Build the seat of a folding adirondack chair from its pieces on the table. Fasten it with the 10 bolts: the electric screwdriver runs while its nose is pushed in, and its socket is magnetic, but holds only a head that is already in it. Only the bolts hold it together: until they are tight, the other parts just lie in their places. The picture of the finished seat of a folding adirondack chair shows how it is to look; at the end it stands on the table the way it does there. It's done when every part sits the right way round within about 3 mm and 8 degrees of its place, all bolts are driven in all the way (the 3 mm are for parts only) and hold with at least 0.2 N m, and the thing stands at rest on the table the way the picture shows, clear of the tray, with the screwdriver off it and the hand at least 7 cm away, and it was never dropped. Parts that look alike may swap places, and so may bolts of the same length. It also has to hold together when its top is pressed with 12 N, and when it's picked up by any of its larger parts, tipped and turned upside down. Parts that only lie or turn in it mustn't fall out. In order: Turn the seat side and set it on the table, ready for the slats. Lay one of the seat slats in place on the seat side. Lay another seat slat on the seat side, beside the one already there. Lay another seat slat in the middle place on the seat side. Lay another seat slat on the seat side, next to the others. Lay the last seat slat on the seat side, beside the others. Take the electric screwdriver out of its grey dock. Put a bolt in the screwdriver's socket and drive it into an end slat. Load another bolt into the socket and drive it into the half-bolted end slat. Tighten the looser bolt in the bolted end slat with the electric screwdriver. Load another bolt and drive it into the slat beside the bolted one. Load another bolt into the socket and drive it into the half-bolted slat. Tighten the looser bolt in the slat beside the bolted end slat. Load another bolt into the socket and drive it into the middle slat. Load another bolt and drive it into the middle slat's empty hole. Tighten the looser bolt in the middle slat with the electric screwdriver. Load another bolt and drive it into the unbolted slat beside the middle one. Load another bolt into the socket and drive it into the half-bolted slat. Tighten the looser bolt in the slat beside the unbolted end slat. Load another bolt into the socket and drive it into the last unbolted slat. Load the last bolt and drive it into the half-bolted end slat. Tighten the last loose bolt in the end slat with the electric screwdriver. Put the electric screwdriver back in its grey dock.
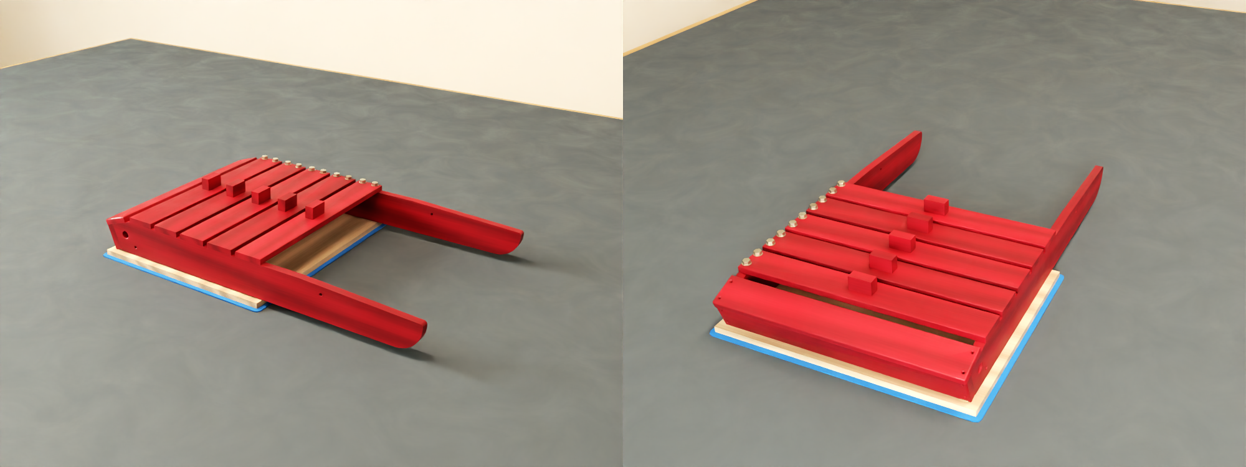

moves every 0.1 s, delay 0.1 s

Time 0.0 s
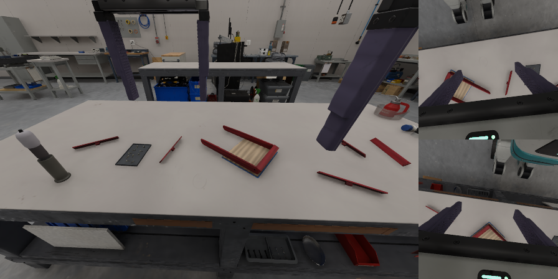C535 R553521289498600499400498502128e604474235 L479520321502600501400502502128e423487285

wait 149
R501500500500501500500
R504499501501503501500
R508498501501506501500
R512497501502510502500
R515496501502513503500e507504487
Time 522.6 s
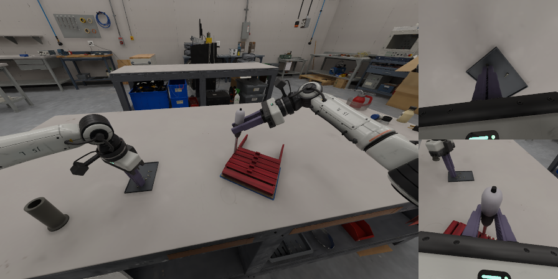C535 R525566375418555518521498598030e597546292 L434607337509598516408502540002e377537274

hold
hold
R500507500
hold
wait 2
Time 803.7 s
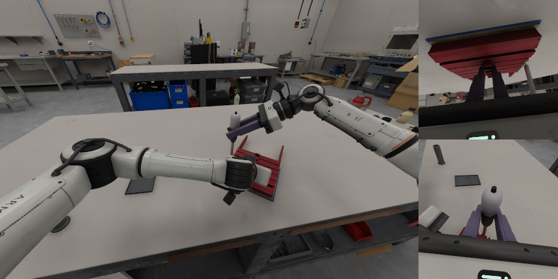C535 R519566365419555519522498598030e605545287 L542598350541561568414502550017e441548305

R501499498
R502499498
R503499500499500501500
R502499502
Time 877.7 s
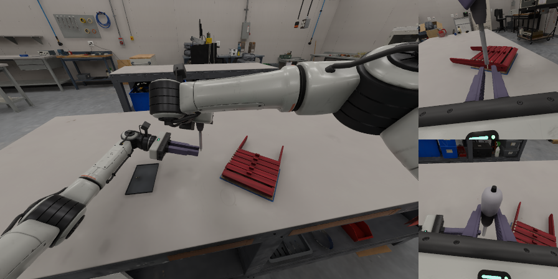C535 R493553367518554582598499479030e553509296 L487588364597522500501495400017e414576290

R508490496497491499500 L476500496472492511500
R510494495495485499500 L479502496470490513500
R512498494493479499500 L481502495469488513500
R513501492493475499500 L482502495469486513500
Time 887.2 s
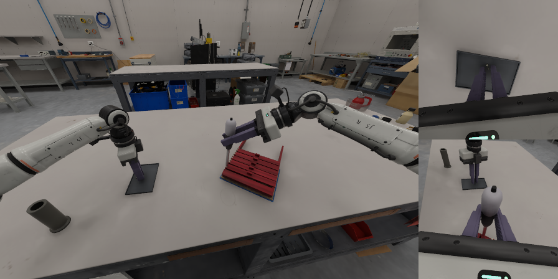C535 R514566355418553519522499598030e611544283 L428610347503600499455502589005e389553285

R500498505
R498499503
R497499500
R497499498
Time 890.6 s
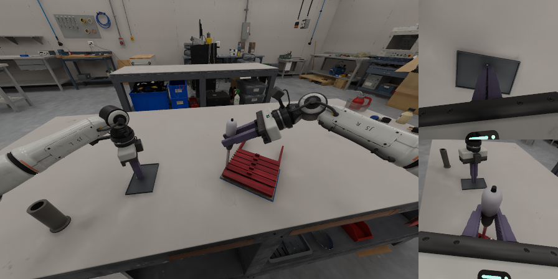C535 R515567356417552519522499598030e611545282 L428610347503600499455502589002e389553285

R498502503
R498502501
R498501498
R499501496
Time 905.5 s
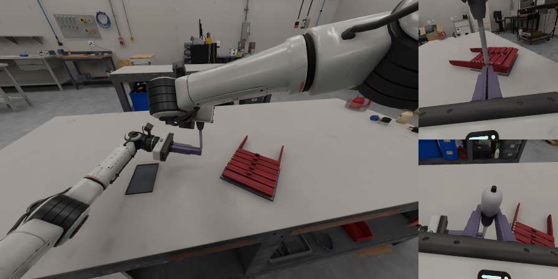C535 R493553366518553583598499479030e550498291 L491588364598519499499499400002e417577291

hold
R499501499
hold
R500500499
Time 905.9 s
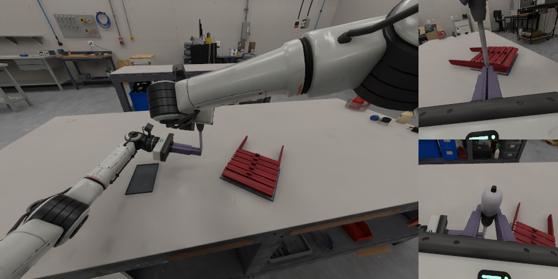C535 R493553366519553583598498479030e550499291 L491589364598520499499499400002e417577291

R501500499
hold
R501501500
hold
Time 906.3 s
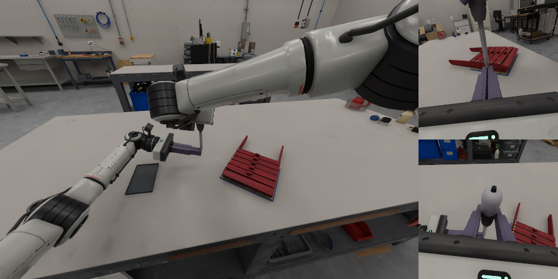C535 R493553366518553583598499479030e550498291 L491589364598520499499499400002e417577291

R500501501
R499500501
R498500500
R498500499
R499501498
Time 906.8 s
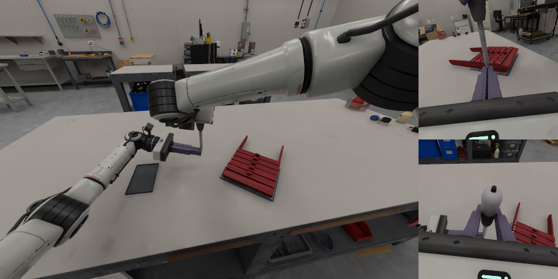C535 R493553366519553583598498479030e549499291 L491589364598520499499499400002e417577291

R500501497
R501501498
R502501499
R502501501
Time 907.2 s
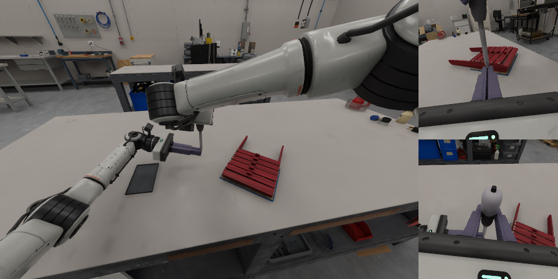C535 R493553366519552583598498479030e550498291 L491589364598520499499499400002e417577291

R501501502
R500501502
R499500501
R499500501
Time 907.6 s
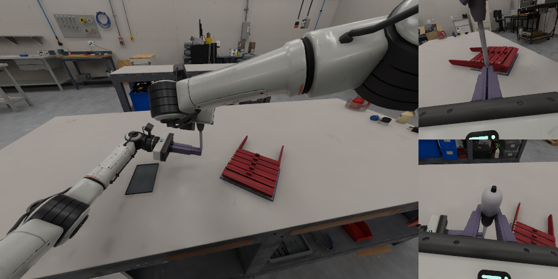C535 R493553366518553583598499479030e550499291 L491589364598520499499499400002e417577291

hold
L500499500
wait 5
R500501500
R499503499
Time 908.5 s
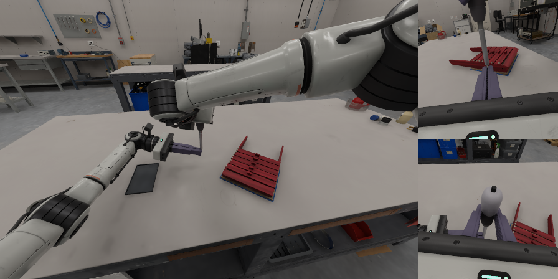C535 R493553367518553583598498479030e550499291 L491589364598520499499499400002e417577291

R499505498
R498506499
R499506499
R499505499
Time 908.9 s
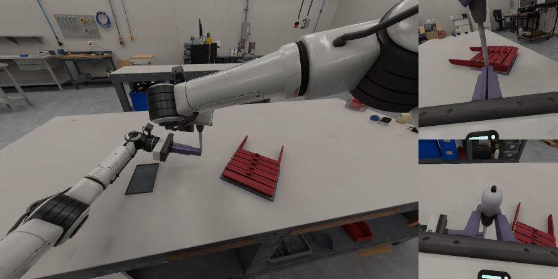C535 R493554366519553583598498479030e549499291 L491589364598520499499499400002e417577291

hold
hold
hold
R500502500
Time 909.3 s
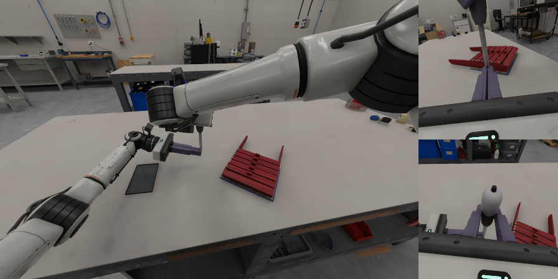C535 R493555366519552583598498479030e549499291 L491589364598520499499499400002e417577291

R500500500
R500499500
R500499500
hold
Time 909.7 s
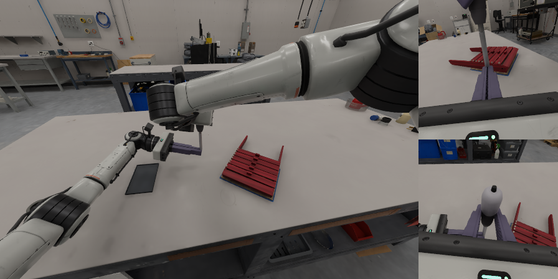C535 R493554366519553583598498479030e549499291 L491589364598520499499499400002e417577291

hold
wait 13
L500499500500500499515
hold
hold
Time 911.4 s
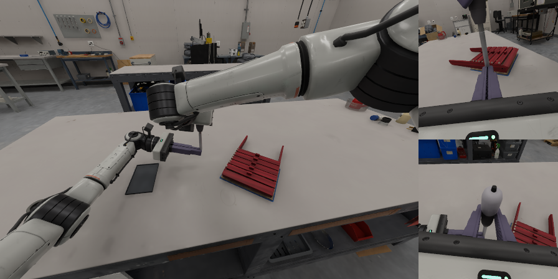C535 R493554366518553583598498479030e549499291 L491589364598519499499499400002e417577291

hold
hold
hold
hold
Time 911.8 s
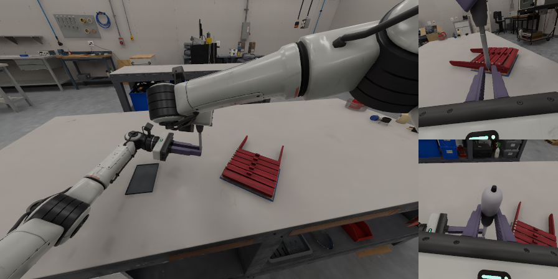C535 R493555366518553583598498479030e549499291 L491588364598519499499499400017e417577291

R500497500 L497500499501500501500
R500494500 L493496498
R501491499500498500500 L491490496505499503500
R504488498499496500500 L492485492511499505500
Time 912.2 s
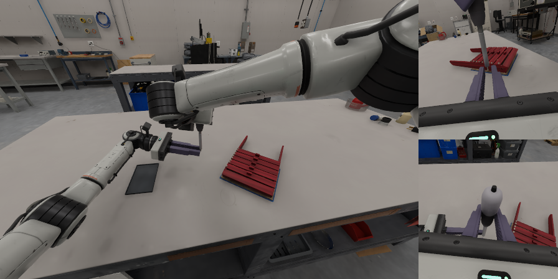C535 R493553366518553583598498480030e549499291 L489587364598520500499501400017e415577290

R509488498496490499500 L499482487518500509500
R514491496493482499500 L509483484525501513500
R517497495492475499500e562496494 L517485484529502516500
R517502493492469499500 L520487485529503517505
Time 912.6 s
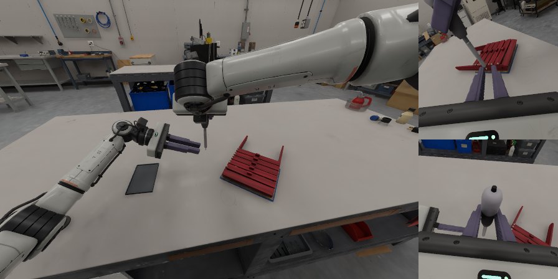C535 R498549365502559581600496501030e562496290 L491580358593535509497532405017e406578285

R516505492493466500500 L521489485529505517500
R515506491495465501500 L521492486529507517500
R514505491497467501500 L519494487527508517500e502492507
R513504492499469502500 L517496488525508516500
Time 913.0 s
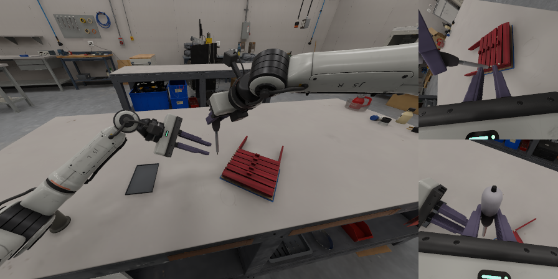C535 R506552363463566566587498550030e592502286 L500576351582552522476566429022e402574285

R511505493501470503500 L517497489524509516505
R512507493502471504500e527548498 L518498489523510516500
R513508492503471505500e519556501 L518500488523510516500
R513512492504471506500 L519502487524511517500
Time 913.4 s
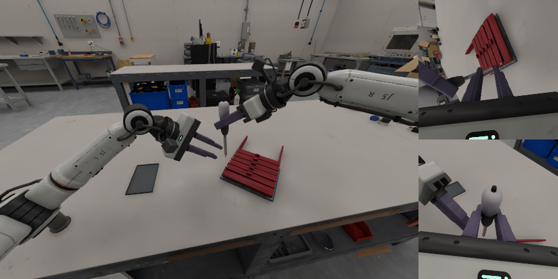C535 R512555361435563543556501583030e607520283 L508575345572562532450578462027e404570289

R511515493505473507500 L521503486525512519500
R507516495504480506500 L521505486525513520500
R503515496503488503500 L522507486525513520505
R501510498502494501500 L522509487525514520500
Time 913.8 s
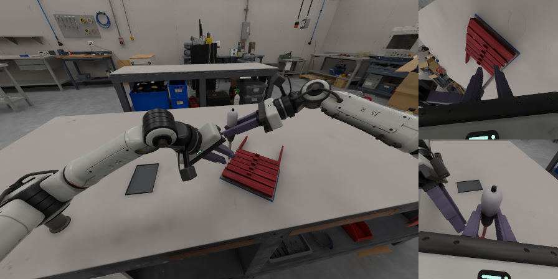C535 R516561359418554521524500597030e610538284 L517578339560566545425566502027e410565295

R500506499 L522511488524514520500
L523515491523513521500
L524518495523512521500
L522520502520511519500
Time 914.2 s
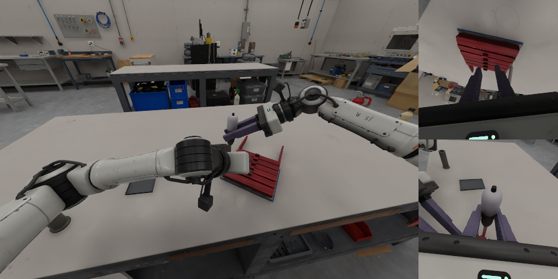C535 R516564359417553519521499598030e609541284 L526583335550565557414537535032e421560300

L518522507516509516500
L513519508510506511500
L509514508505503506500
L505509506
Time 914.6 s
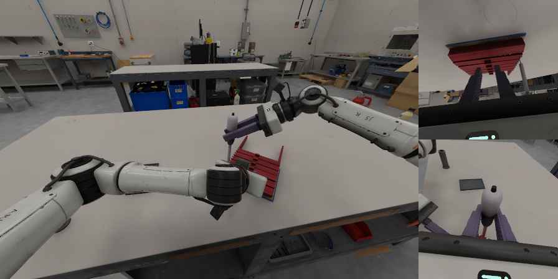C535 R516564359417553519521499598030e609540284 L534593338543561566415503552032e432558303

L502505503e502506499
hold
hold
hold
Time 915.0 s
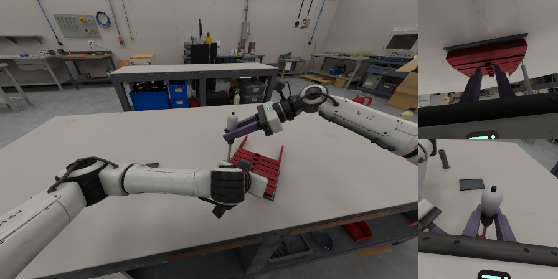C535 R516563359417553519521499598030e609540284 L535594339542561567415502553032e434559302

hold
L500500500
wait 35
L502503503
L504507507
R500500500 L505508507
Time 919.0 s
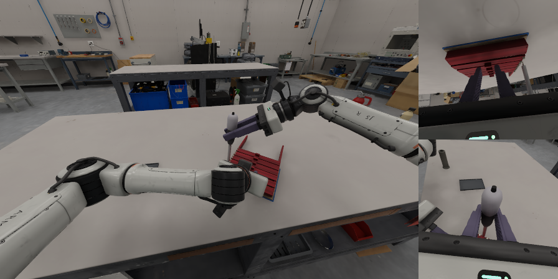C535 R516563359417553519521499598030e609540284 L536595340543561567415502552032e434559302

L504506506
R500500499 L503504505
L502503504
R501500500 L501502502
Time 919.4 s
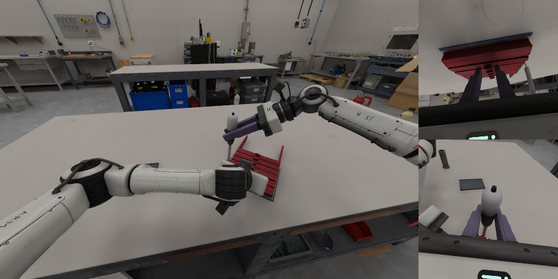C535 R516563359417553519521499598030e609540284 L538598343543561567415502553032e435560302

hold
hold
L500500500500500500468
hold
R500500499
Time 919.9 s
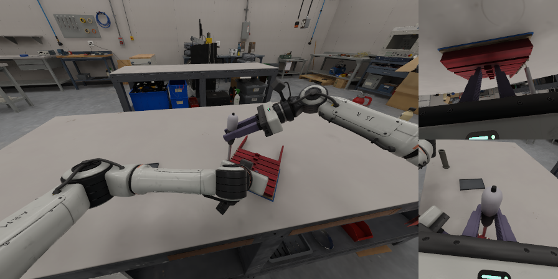C535 R516564359417553519521499598030e609540284 L538598344543561567415502553032e436560302

hold
R500500500
hold
hold
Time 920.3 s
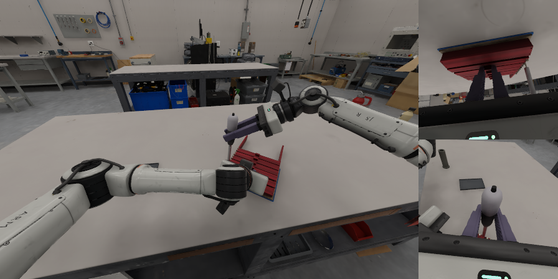C535 R516564359417553519521499598030e609540284 L538598344543561567415502553017e436560302

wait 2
R500500499
hold
R500501500 L500500501500498500500
L501499502500497500500
R499502500
R499503500
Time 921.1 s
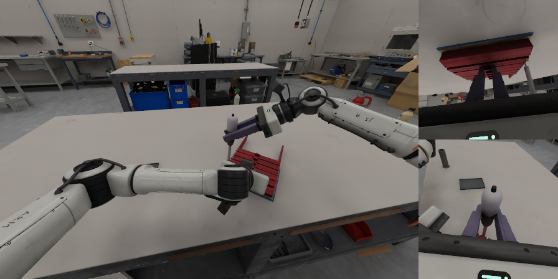C535 R516565359417553519521499598030e609541284 L538598344541561567414502550017e437560302

hold
R499500500
R499499498
R500499497
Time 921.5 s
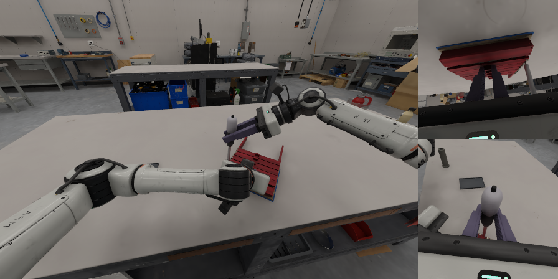C535 R516566359418554519521499598030e609541284 L538598344541561568414502550017e437560302

R502499498
R504499500
R503499502
R501500504
